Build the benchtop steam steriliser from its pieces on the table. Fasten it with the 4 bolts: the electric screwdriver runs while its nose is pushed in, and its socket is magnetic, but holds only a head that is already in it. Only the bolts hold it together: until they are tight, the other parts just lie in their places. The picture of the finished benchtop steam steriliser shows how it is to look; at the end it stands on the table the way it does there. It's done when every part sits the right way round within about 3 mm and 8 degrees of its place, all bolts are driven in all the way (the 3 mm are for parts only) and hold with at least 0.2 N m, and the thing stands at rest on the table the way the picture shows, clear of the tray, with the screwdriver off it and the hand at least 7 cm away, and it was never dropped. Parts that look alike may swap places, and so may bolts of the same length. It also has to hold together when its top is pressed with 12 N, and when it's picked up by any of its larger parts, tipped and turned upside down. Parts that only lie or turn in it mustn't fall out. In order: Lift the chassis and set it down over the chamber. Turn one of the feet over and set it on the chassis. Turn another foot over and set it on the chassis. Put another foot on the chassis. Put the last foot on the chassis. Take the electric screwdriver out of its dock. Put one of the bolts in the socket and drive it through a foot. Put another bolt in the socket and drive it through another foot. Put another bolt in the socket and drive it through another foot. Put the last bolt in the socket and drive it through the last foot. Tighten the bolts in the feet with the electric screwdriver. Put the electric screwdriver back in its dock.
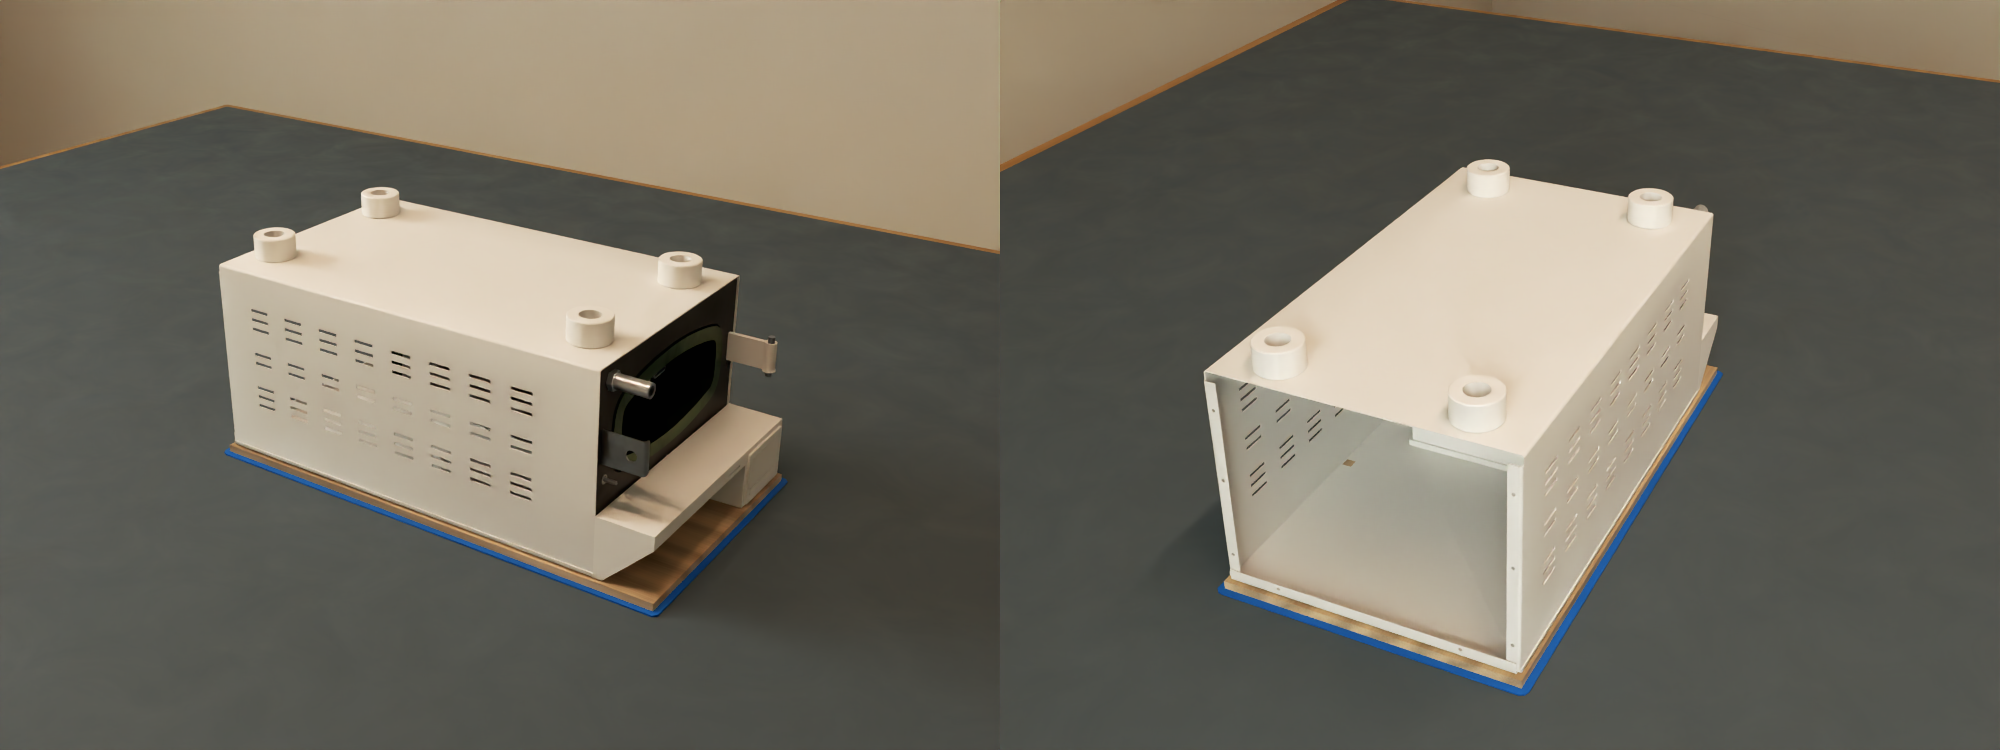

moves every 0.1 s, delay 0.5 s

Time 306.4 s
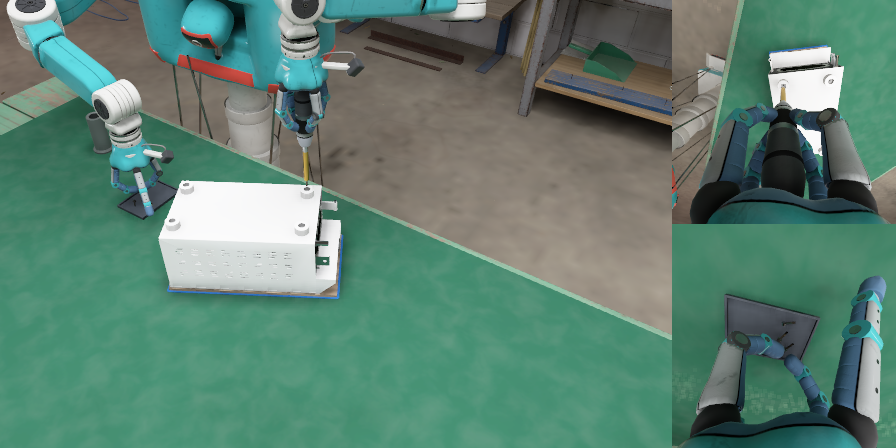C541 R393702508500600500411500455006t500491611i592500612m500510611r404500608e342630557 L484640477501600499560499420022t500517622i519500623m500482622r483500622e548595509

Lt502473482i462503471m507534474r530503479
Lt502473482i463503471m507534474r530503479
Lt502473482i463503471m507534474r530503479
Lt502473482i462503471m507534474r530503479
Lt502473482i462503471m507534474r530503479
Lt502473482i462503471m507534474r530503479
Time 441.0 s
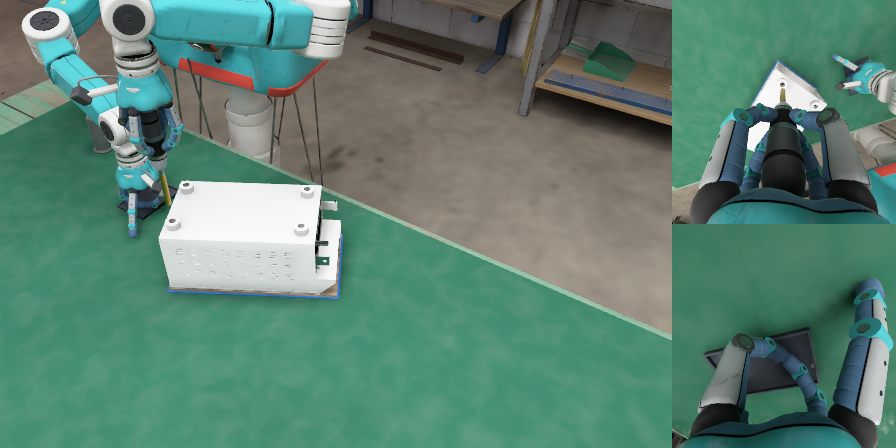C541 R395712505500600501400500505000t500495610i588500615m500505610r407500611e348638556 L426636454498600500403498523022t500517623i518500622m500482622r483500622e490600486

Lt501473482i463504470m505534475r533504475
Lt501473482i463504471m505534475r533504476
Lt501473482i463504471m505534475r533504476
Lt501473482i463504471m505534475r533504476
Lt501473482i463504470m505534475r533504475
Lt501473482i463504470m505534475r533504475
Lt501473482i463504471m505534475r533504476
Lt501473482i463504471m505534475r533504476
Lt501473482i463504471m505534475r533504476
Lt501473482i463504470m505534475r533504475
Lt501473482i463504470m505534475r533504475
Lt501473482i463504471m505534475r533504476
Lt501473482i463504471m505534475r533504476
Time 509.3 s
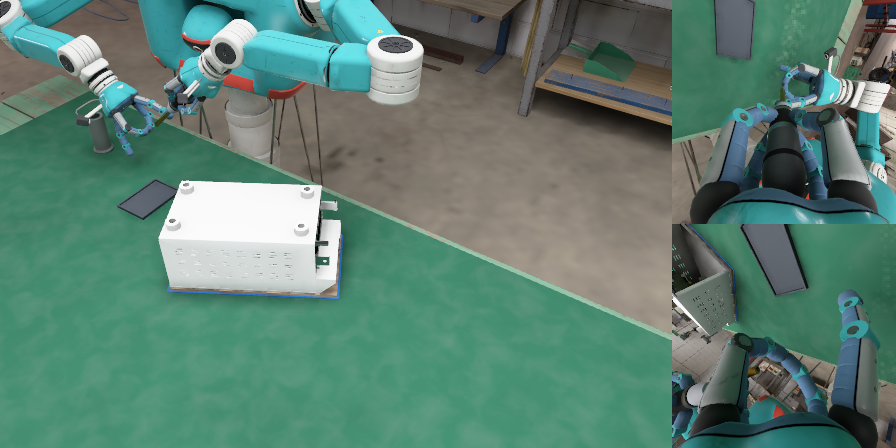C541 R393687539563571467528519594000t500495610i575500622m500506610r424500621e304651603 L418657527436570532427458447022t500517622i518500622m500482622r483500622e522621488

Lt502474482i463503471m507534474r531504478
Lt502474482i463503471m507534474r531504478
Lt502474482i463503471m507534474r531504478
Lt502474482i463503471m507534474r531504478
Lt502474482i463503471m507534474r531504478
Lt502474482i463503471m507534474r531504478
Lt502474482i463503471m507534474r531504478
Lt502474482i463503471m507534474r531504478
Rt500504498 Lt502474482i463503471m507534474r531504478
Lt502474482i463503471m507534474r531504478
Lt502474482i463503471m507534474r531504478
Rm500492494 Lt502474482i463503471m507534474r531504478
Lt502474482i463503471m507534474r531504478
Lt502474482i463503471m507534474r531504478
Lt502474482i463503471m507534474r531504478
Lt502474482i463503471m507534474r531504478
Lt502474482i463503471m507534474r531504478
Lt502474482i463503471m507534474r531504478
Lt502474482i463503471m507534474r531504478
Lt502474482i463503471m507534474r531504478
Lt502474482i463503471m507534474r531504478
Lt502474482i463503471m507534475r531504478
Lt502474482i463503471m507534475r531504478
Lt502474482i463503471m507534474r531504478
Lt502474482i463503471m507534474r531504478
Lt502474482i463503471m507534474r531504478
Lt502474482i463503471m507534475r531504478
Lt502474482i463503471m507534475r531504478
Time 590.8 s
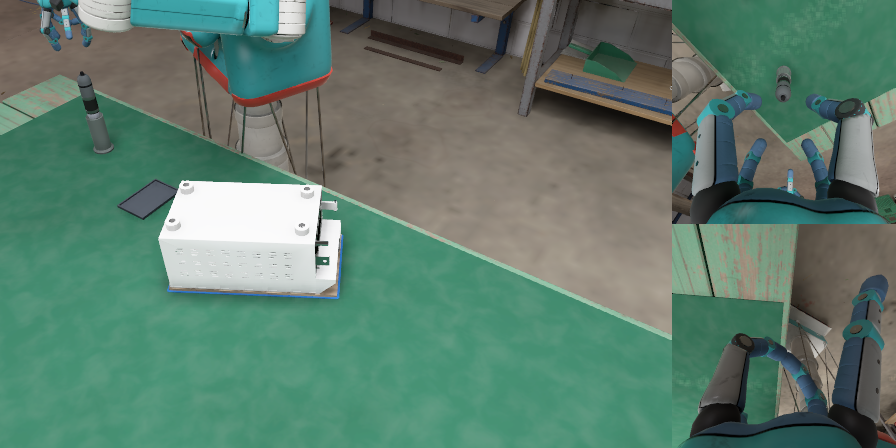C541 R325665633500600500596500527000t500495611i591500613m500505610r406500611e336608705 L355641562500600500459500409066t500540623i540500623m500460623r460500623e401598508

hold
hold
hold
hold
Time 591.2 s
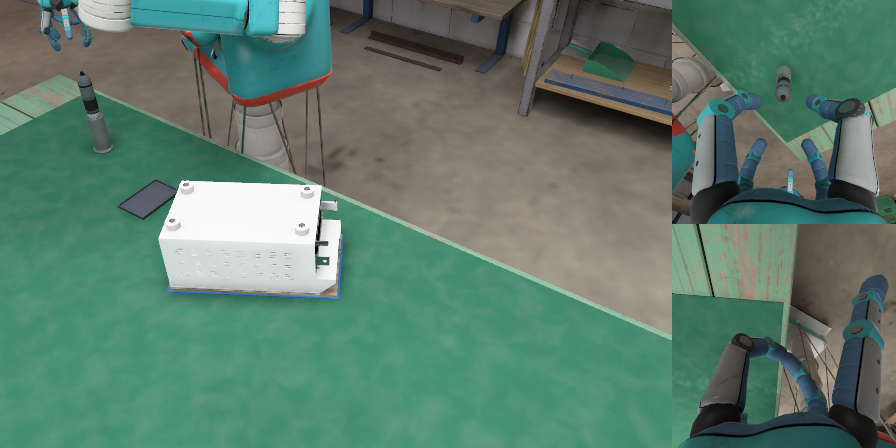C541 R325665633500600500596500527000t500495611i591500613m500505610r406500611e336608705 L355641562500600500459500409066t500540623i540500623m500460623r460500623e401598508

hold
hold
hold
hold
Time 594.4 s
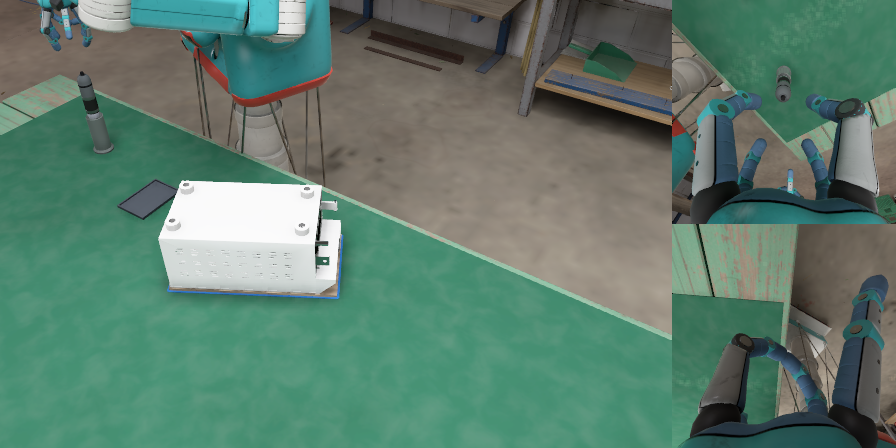C541 R325665633500600500596500527000t500495611i591500613m500505610r406500611e336608705 L355641562500600500459500409066t500540623i540500623m500460623r460500623e401598508

hold
hold
hold
hold
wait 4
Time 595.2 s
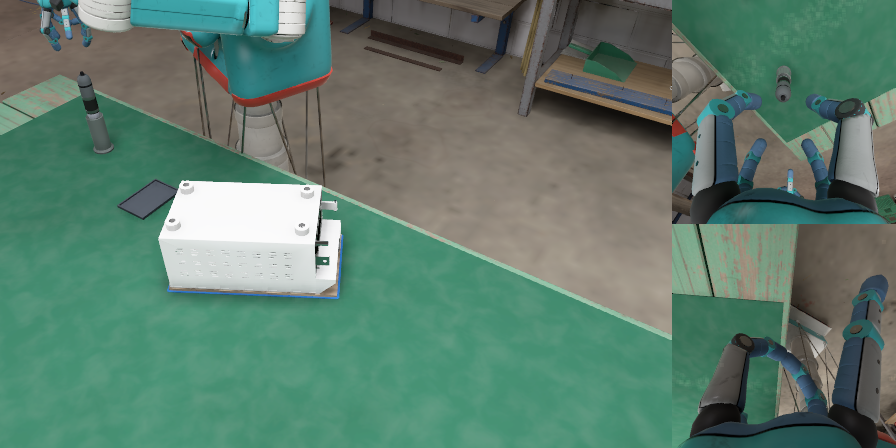C541 R325665633500600500596500527000t500495611i591500613m500505610r406500611e336608705 L355641562500600500459500409066t500540623i540500623m500460623r460500623e401598508

hold
hold
hold
hold
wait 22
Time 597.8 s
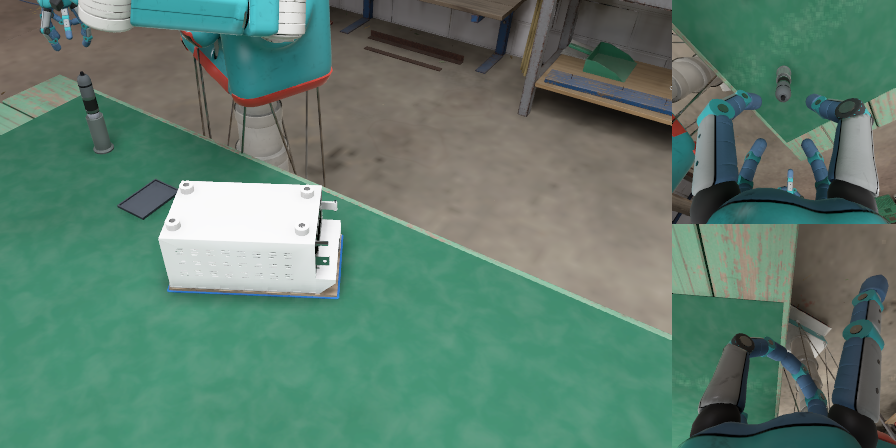C541 R325665633500600500596500527000t500495611i591500613m500505610r406500611e336608705 L355641562500600500459500409066t500540623i540500623m500460623r460500623e401598508

hold
hold
hold
hold
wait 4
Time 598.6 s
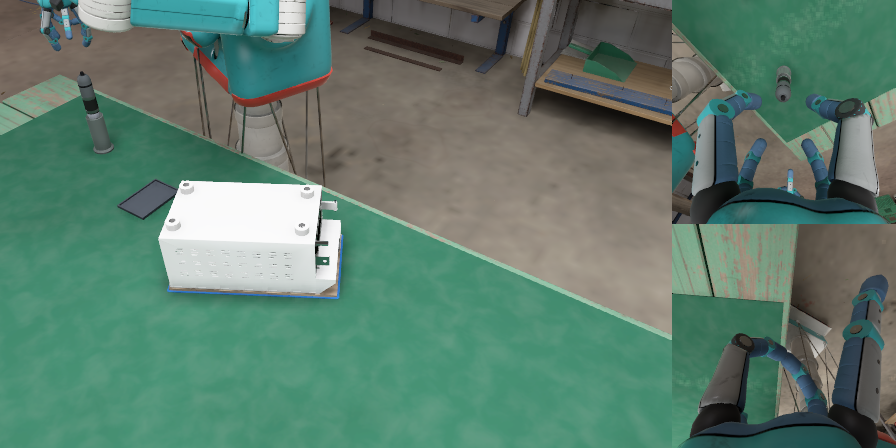C541 R325665633500600500596500527000t500495611i591500613m500505610r406500611e336608705 L355641562500600500459500409066t500540623i540500623m500460623r460500623e401598508

hold
hold
hold
hold
hold
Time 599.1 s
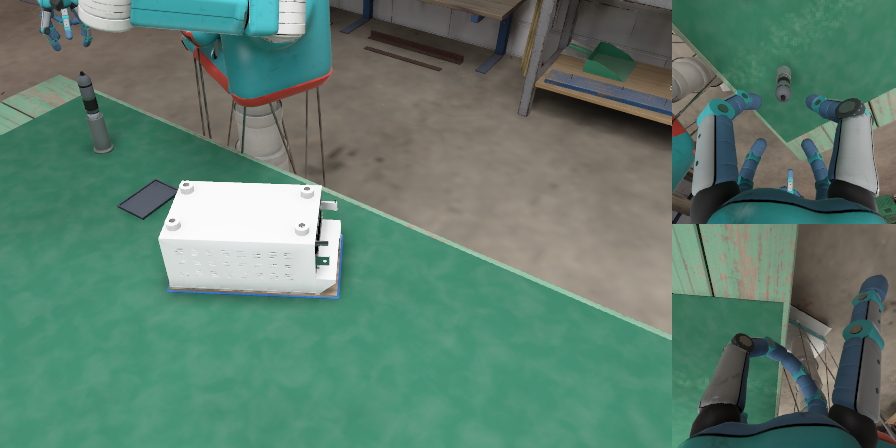C541 R325665633500600500596500527000t500495611i591500613m500505610r406500611e336608705 L355641562500600500459500409066t500540623i540500623m500460623r460500623e401598508

hold
hold
hold
hold
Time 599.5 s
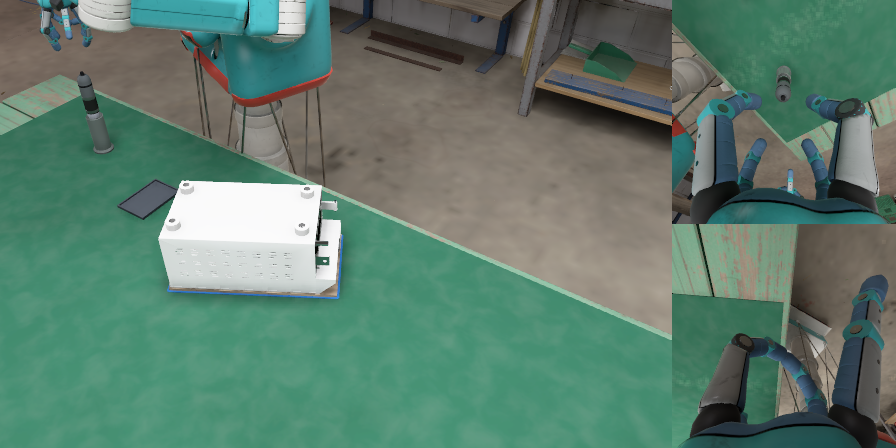C541 R325665633500600500596500527000t500495611i591500613m500505610r406500611e336608705 L355641562500600500459500409066t500540623i540500623m500460623r460500623e401598508

hold
hold
hold
hold
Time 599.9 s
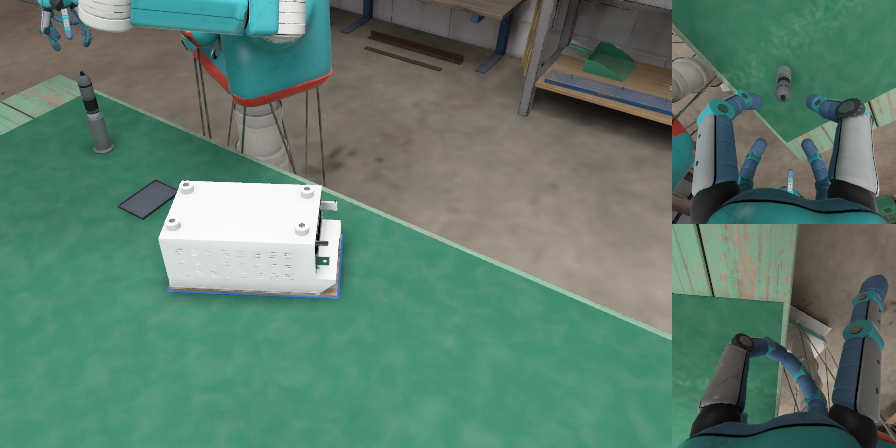C541 R325665633500600500596500527000t500495611i591500613m500505610r406500611e336608705 L355641562500600500459500409066t500540623i540500623m500460623r460500623e401598508

hold
hold
hold
hold
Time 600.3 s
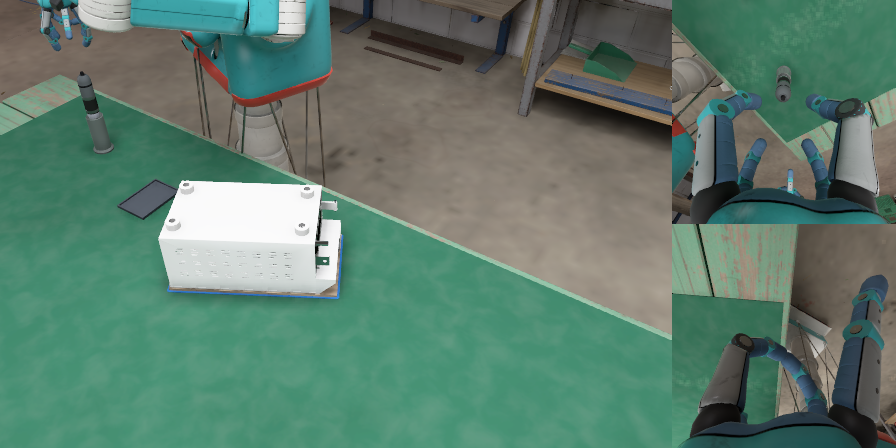C541 R325665633500600500596500527000t500495611i591500613m500505610r406500611e336608705 L355641562500600500459500409066t500540623i540500623m500460623r460500623e401598508

hold
hold
hold
hold
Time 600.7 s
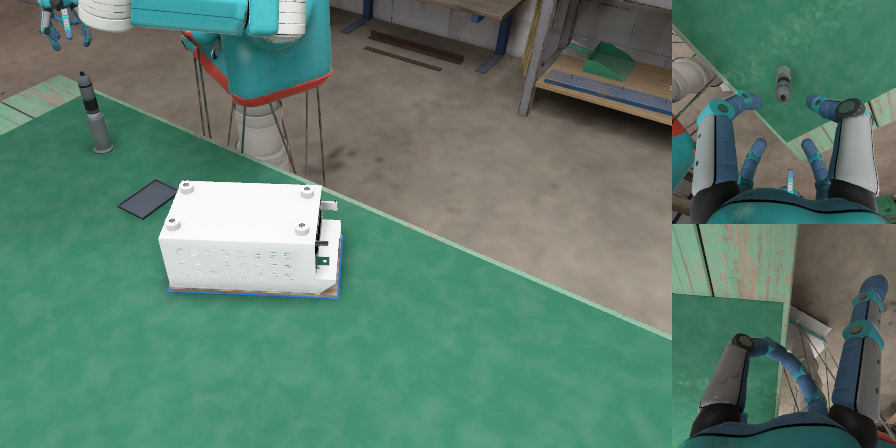C541 R325665633500600500596500527000t500495611i591500613m500505610r406500611e336608705 L355641562500600500459500409066t500540623i540500623m500460623r460500623e401598508

hold
hold
hold
hold
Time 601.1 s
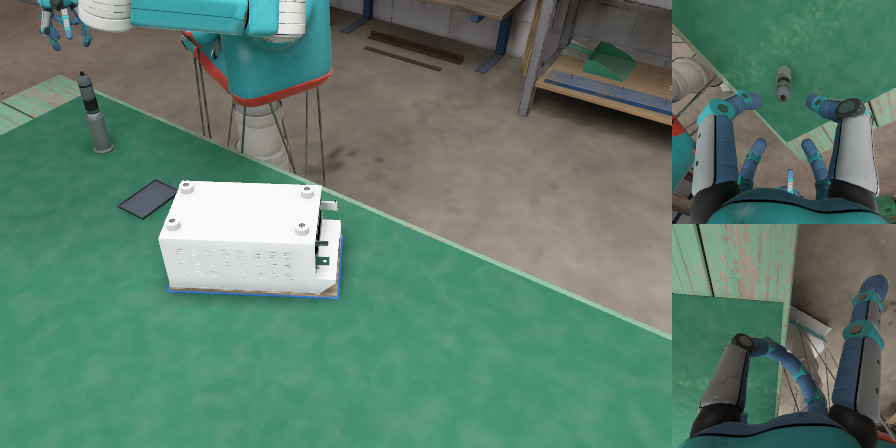C541 R325665633500600500596500527000t500495611i591500613m500505610r406500611e336608705 L355641562500600500459500409066t500540623i540500623m500460623r460500623e401598508

hold
hold
hold
hold
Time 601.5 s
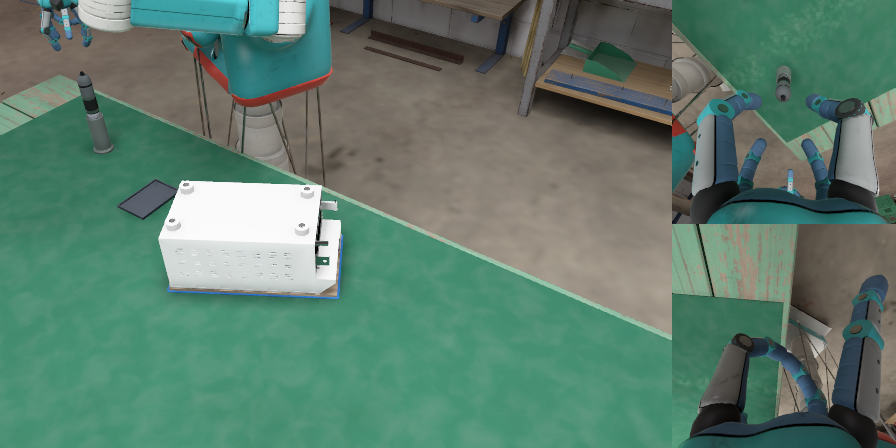C541 R325665633500600500596500527000t500495611i591500613m500505610r406500611e336608705 L355641562500600500459500409066t500540623i540500623m500460623r460500623e401598508

done
